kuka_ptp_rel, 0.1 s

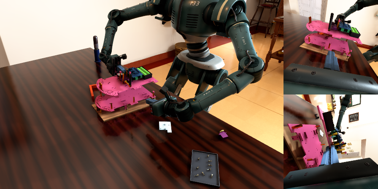R joints 68 50 -107 88 9 47 139, 445 -87 136, 5 99 -12, 0 12 99, 3. L joints 52 48 -78 70 -24 64 -110, 485 160 102, 0 -96 -26, -100 0 0, 0. Torso joints 402. Base. Camera 1030 791 634, -54 -67 -51, -78 62 0

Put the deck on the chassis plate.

R: PTP_REL {A1 -2.13, A2 -1.12, A3 1.06, A4 -2.17, A5 1.33, A6 1.31, A7 -1.70}
R: GRIP(0.0)
